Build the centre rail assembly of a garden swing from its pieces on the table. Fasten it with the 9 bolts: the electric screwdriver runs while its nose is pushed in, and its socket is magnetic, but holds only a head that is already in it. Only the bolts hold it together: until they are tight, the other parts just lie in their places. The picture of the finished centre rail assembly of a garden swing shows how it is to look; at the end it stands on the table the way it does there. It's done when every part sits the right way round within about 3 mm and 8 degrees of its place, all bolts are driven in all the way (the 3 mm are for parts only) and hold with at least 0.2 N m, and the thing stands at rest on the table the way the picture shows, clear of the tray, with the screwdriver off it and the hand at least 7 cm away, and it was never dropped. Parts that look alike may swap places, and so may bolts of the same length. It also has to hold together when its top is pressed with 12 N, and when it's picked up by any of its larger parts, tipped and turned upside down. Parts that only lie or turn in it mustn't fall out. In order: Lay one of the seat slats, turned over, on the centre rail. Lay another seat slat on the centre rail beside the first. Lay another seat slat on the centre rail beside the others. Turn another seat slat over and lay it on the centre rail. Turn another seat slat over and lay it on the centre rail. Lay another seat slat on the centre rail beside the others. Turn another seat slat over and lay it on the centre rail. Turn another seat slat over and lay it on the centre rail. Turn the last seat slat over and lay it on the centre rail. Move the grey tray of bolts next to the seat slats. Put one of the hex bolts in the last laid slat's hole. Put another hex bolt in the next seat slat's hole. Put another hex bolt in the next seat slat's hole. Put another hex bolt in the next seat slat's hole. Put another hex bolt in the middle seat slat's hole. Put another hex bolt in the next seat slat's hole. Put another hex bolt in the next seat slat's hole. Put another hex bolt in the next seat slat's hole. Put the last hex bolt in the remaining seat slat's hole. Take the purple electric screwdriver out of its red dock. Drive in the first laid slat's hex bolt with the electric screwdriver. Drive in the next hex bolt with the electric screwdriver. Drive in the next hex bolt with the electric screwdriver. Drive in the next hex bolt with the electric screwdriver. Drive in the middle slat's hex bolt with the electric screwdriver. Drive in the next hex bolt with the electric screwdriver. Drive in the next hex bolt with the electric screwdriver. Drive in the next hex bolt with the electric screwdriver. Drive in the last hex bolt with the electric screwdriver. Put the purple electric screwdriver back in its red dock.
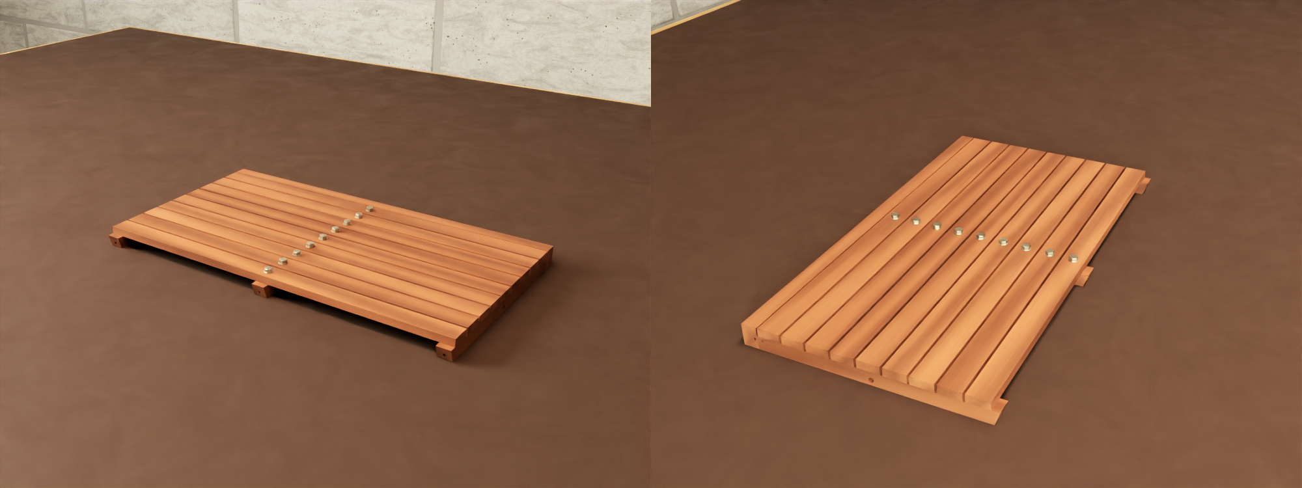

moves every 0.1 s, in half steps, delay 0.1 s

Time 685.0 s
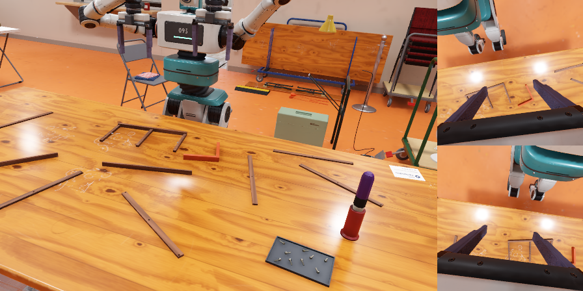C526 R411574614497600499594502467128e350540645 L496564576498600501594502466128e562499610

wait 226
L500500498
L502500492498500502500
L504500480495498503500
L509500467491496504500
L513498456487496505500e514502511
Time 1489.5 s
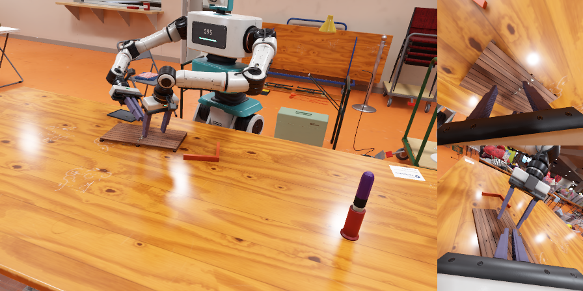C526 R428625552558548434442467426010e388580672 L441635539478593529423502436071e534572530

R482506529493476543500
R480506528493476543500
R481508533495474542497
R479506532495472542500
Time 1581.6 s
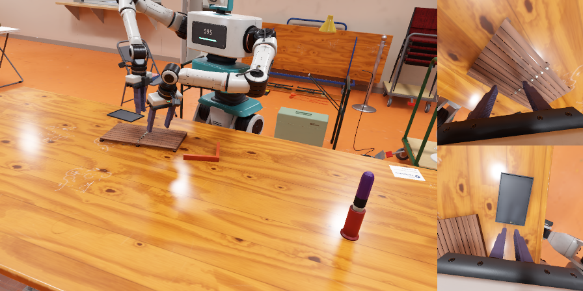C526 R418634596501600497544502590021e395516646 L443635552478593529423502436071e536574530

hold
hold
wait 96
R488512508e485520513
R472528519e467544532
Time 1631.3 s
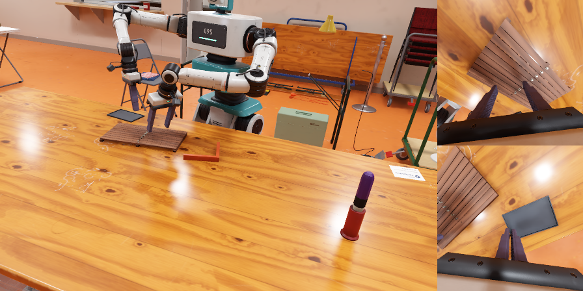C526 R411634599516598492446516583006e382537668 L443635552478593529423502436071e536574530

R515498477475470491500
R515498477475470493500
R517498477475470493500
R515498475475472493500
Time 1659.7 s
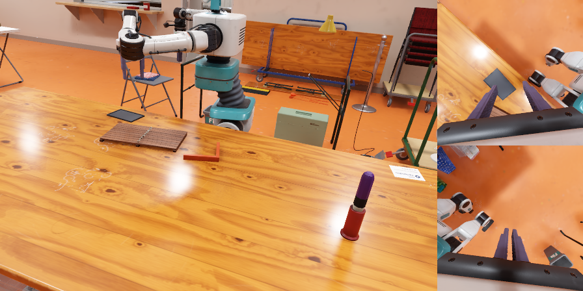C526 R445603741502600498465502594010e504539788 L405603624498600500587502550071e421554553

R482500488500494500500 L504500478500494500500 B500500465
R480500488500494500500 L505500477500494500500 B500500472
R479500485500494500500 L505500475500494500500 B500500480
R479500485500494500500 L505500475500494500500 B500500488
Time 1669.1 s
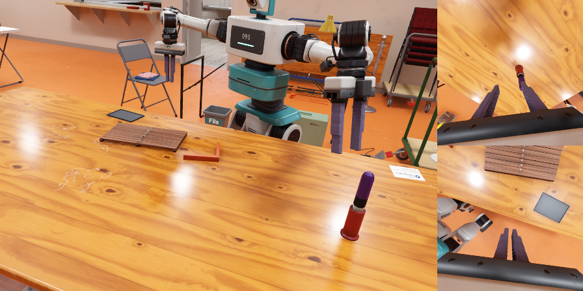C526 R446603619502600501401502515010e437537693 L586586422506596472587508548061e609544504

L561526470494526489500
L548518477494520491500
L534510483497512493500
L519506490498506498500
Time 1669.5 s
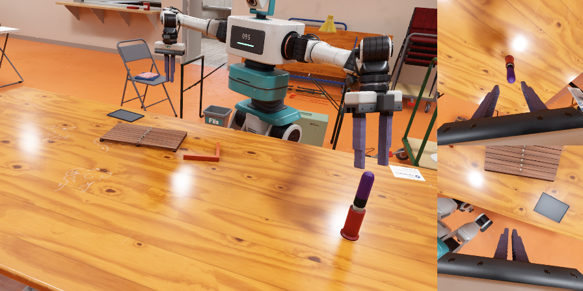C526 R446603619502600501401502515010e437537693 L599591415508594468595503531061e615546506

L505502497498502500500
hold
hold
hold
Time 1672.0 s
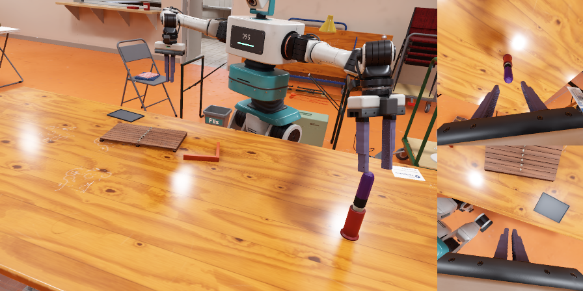C526 R446603619502600501401502515010e437537693 L600593415509594467594502534061e615547506

L500534502500474500500
L498540500500476500495
L500542500500480500500
L500544502500488500488
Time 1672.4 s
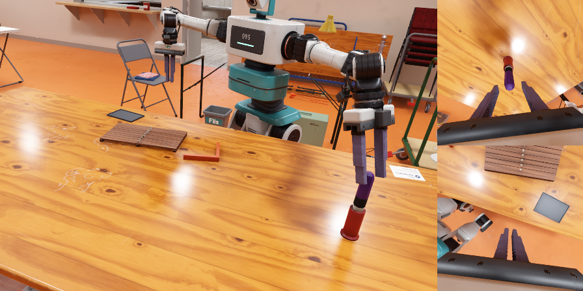C526 R446603619502600501401502515010e437537693 L600601415516594470585502552064e612549505

L500544502500494500500
L502546500500498500497
L500544502
L500538502
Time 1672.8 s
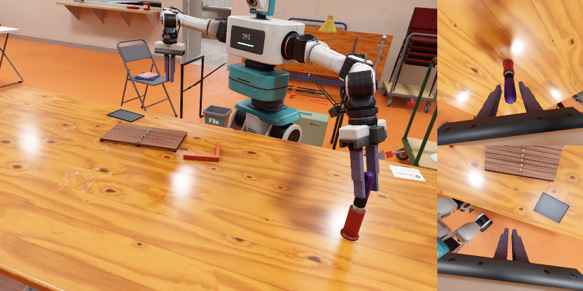C526 R446603619502600501401502515010e437537693 L600611415518594471582502558049e612552505

L500528500
L500518500
L500510500
hold
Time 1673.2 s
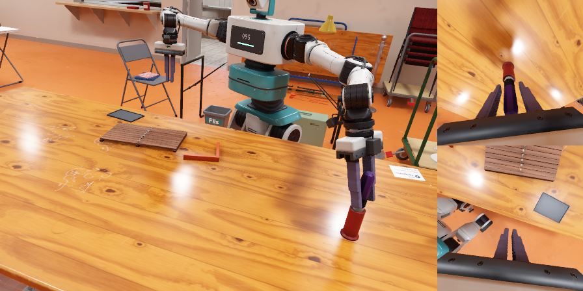C526 R446603619502600501401502515010e437537693 L600618416518594471582502557049e612554505

hold
L500500500500500500460
L500500500500500500460
L500500500500500500460
L500500500500500500461
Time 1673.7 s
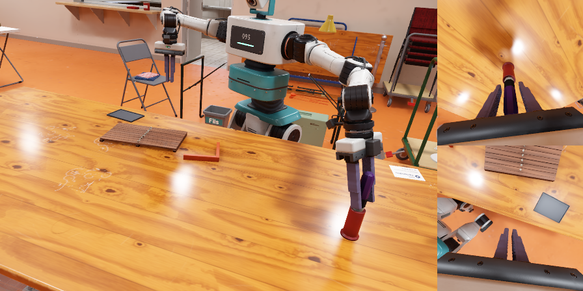C526 R446603619502600501401502516010e437537693 L600618416518594471582502557039e612554505

hold
hold
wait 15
L502490500
L502478500
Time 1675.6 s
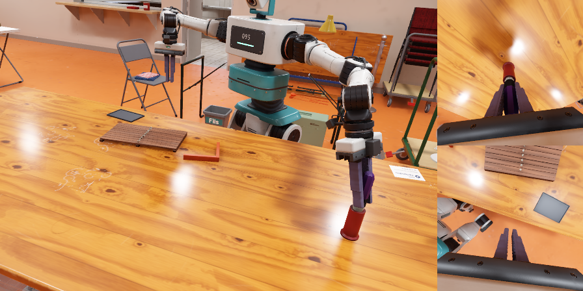C526 R446603619502600501401502515010e437537693 L600618416518594471582502557027e612554505

L500462500
L496452499
L498448500
L498448498
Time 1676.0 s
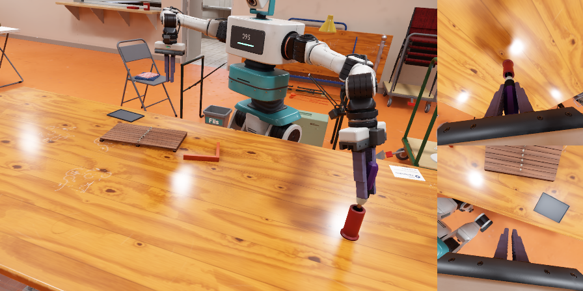C526 R446603619502600502401502515010e437537693 L601611416518594471582502557027e612552505

L498450500
L500454500
L502456500
L500456502
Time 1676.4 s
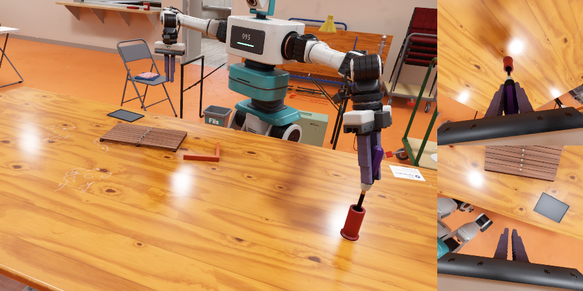C526 R446603619502600502401502515010e437537693 L601599415518594471582502557027e610548504

L487466512500502500500
L475480523502508498500
L458492536504514499500
L442498551504516501500e529498510
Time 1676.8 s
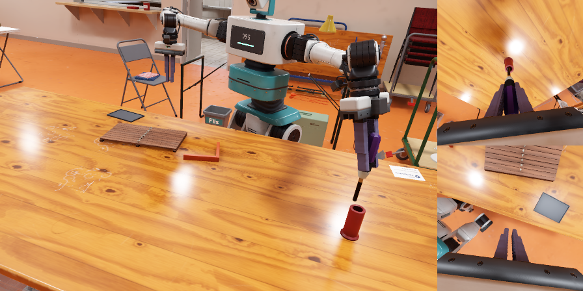C526 R446603619502600502401502515010e437537693 L597593419517594471584501554027e611547504

L432498563506520501500
L427500568508522502500
L424504572508522502500
L419506573506524501500
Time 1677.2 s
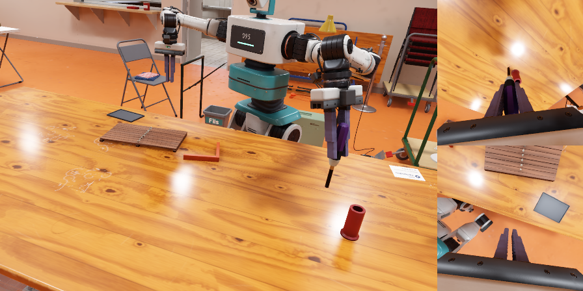C526 R446603619502600502401502515010e437537693 L581593432512595472592500540027e617547506

L422504570506524501500
L423502566505522503500
L423500566505522503500
L423500568506524501500
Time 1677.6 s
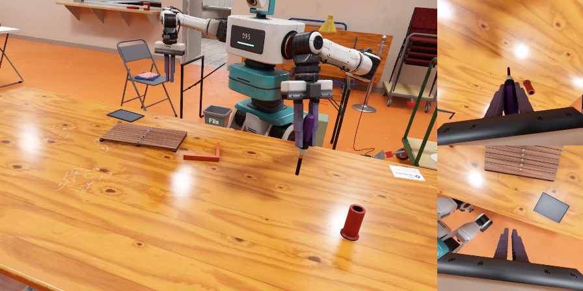C526 R446603619502600502401502516010e437537693 L564594447507596474597500523027e617548507

L420500571506524501500
L422500572504524501500
L422500572504524501500
L422500572504522503500e463496490
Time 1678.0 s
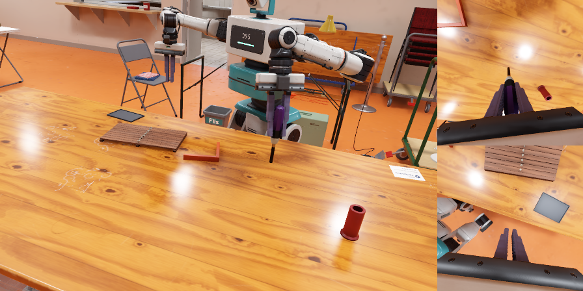C526 R446603619502600502401502516010e437537693 L546595463502597476600500505027e612549505

Re500502500 L422500572504522503500
L424498572504524503500e455498491
L424498570502524502500
L425498568502524502500
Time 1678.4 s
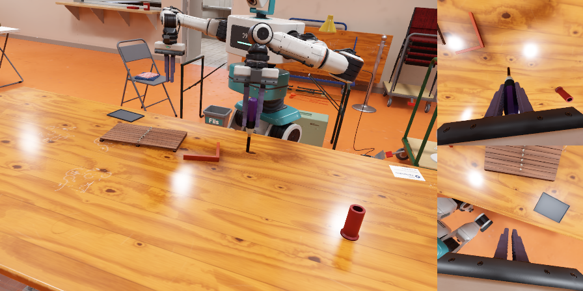C526 R446603619502600501401502515010e437537693 L529595478496597478599501487027e602549502

L425504566502524500500
L426502562502524502500
L425500564502522502500
L423498566499522504500
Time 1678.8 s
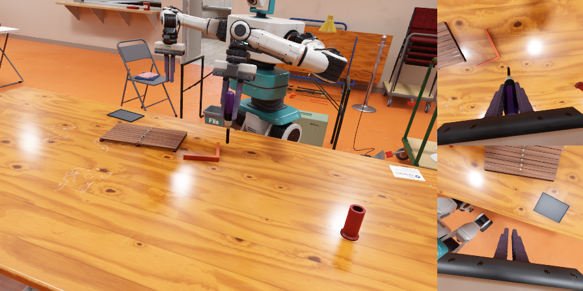C526 R446603619502600502401502516010e437537693 L512596493491598480595502469027e589549501

L423498566499524504500e433494507
L423498566500524502500
L425500566500524502500
L425500568499524504500
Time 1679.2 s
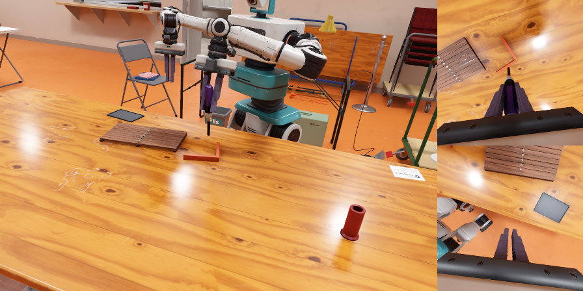C526 R446603619502600502401502515010e437537693 L494596507487597482588503452027e574549503

L427498568499524504500
L425498566499522504500
L423500568497522504500
L423502568497524504500
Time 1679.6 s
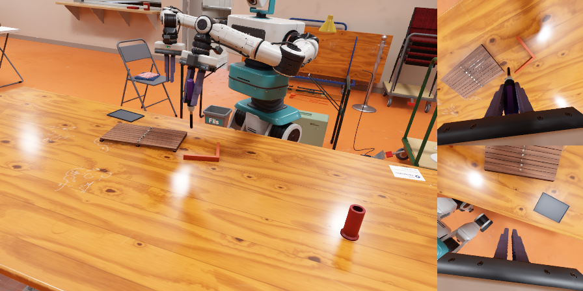C526 R446603619502600502401502515010e437537693 L477596522482597484578504438027e558548508

L422502570497524505500
L422502572497524505500
L422500572497524504500
L424498572497522504500
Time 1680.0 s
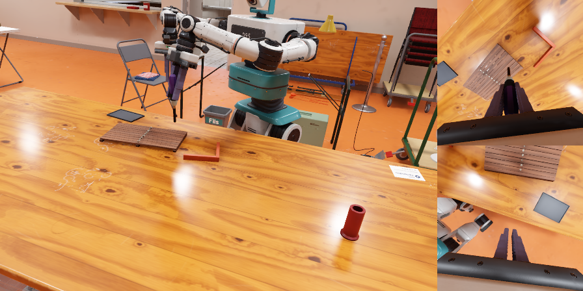C526 R446603619502600502401502515010e437537693 L459597538476596485565504424027e542547517

L426500570495522505500
L425500568495524505500
L430498561497522505500
L438498551497518505500
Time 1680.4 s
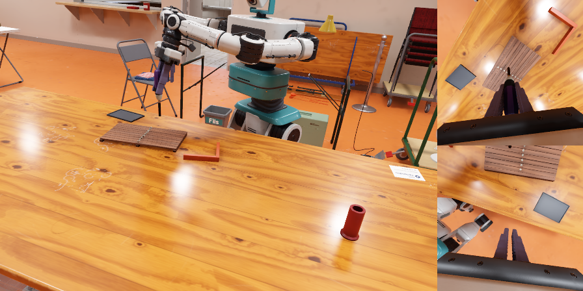C526 R446603619502600502401502515010e437537693 L442597553472595487550503414027e528545530

L453498537497512504500
L470498524497508504500
L485498511
L495498503500502502500
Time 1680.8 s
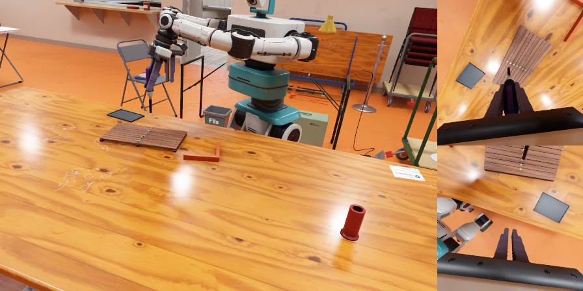C526 R446603619502600502401502515010e437537693 L433597561469594487543502410027e521544540

hold
hold
hold
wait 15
R498504491496498499500 L500508500
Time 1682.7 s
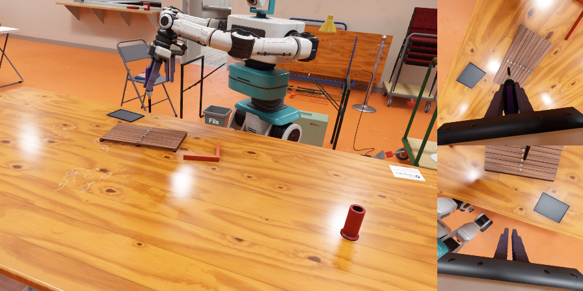C526 R446603619502600501401502515010e437537693 L432597561468594487542502409027e521544541

R491510476489494496500 L500526502
R484518460483488492500 L502540502
R480524449477484491500 L502542502
R478528440473484490503 L500534500
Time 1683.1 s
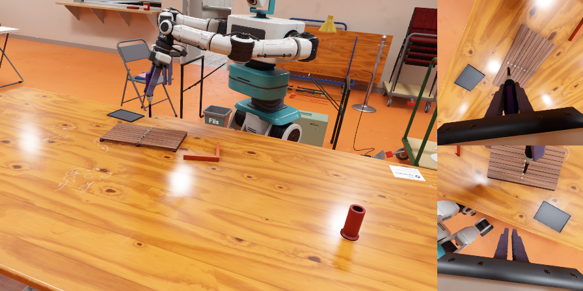C526 R444606612507599492401507508010e437539693 L433604561468594487542502409027e521547540

R474528437471484492500 L500522500
R475530435469482492500 L502512502
R475530435469482493495
R475530435469484493500 L500498500
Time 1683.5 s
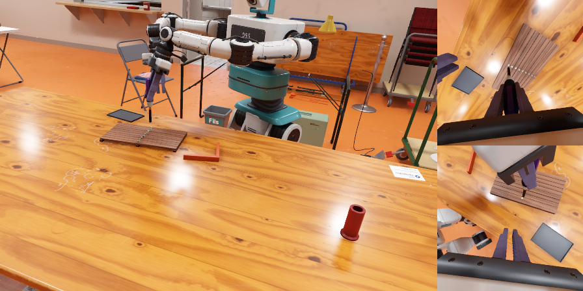C526 R438613598516595473401515493013e436544693 L433608561468594487542502409027e521550540

R477530434466484495500
R477530434466484495500
R473528433466486497500e496530479
R473526435466486497500
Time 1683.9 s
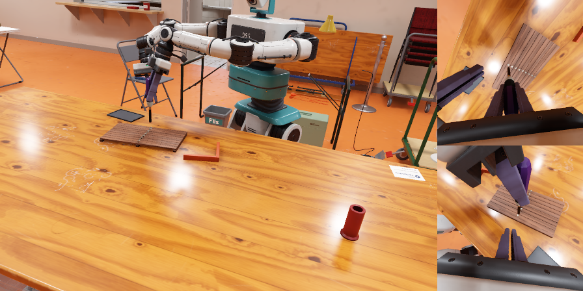C526 R433619583525585454404516477006e435552690 L433608561468594487542502409027e521550540

R477526436466486497500
R479528436465488499494
R477528436467488499500
R476528438469490500500
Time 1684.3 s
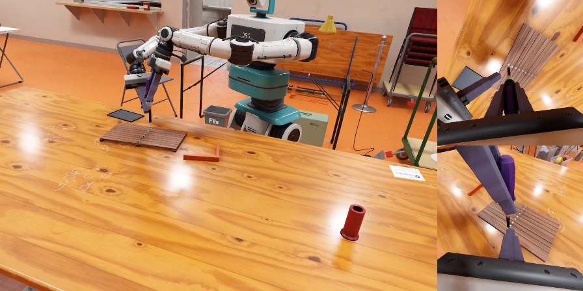C526 R428625569533570437408510463000e435561683 L433608561468594487542502409027e521550540

R482528441471492502500
R491526447475494501500
R497526454482496500500
R501526465489498502500
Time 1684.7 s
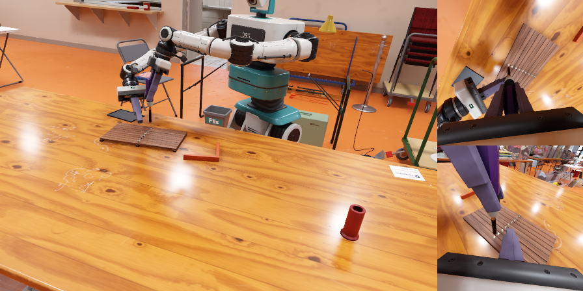C526 R424631557537558427410503456000e437574672 L433608561468594487542502409027e521550540

R505524477
R505522487
R503518495
R500514498
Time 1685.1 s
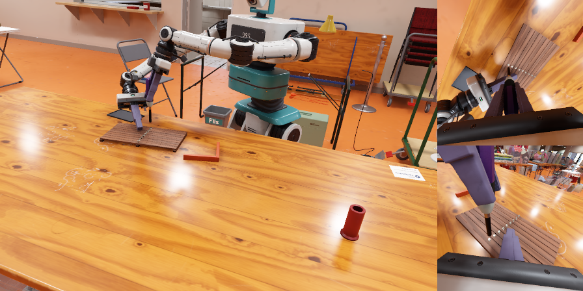C526 R425637551538554425411501455000e439579665 L433608561468594487542502409027e521550540

R502508498
R502506500
hold
hold
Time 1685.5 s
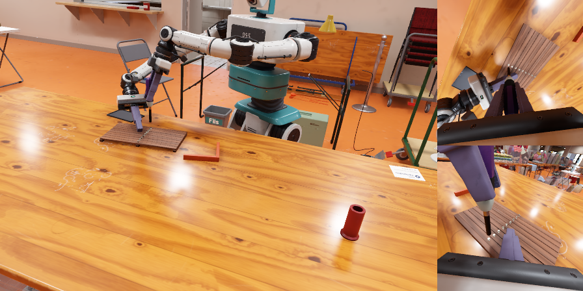C526 R425637551538554425410500455000e440580665 L433608561468594487542502409027e521550540

hold
hold
hold
hold
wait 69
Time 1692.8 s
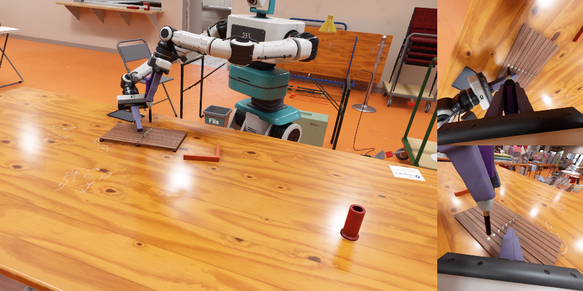C526 R425637551537554425410500456000e440580665 L433608561468594487542502409027e521550540

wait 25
L500500500
L500504500
L502508500
L502512500
L500512498
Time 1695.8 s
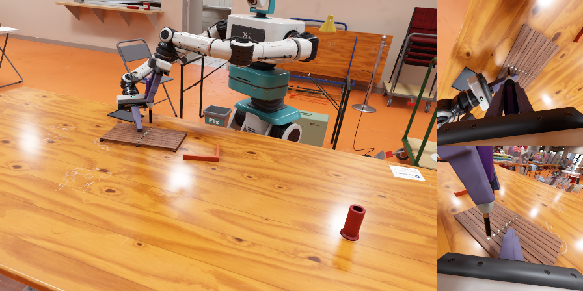C526 R425637551537554425410500456000e440580665 L433609561468594487542502409027e521550540

L500510498
L502508498
L502508500
L502508500
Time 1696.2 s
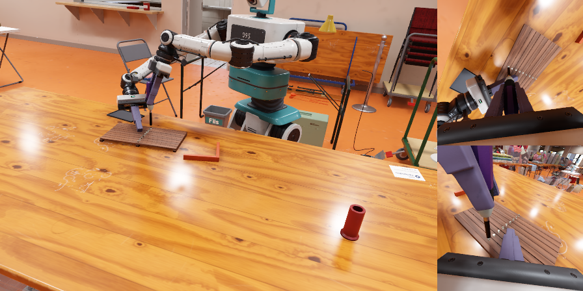C526 R425637551537554425410500456000e440580665 L433612561468594487542502409027e522551540

L500506500
L500504498
L500506498
L502506500
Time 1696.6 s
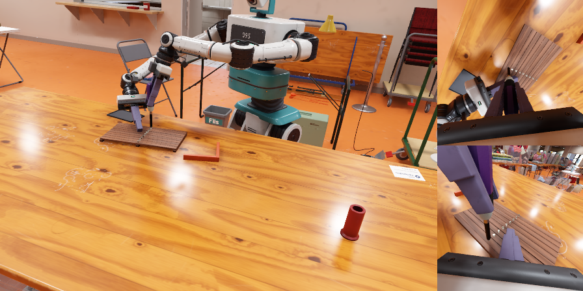C526 R425637551537554425410500456000e440580665 L433613561468594487542502409027e522552539

L500506500
L500506498
L502506498
L502508498
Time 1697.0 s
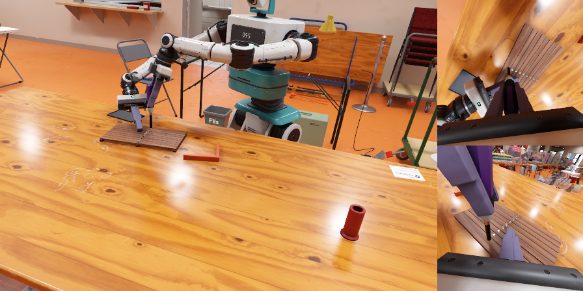C526 R425637551537554425410500456000e440580665 L433614561468594488542503409027e522553539

hold
L502510498
hold
L500510498
hold
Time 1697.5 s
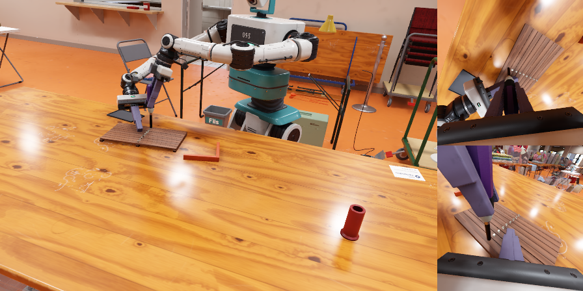C526 R425637551537554425410500456000e440580665 L433615561467594488542503409027e522553539

hold
hold
hold
hold
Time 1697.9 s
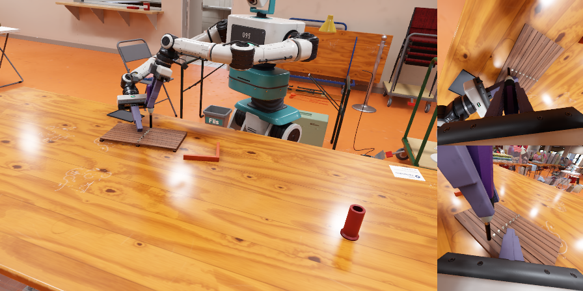C526 R425637551537554425410500456000e440580665 L433615561468594488542503409027e522553539

hold
hold
L502510498
hold
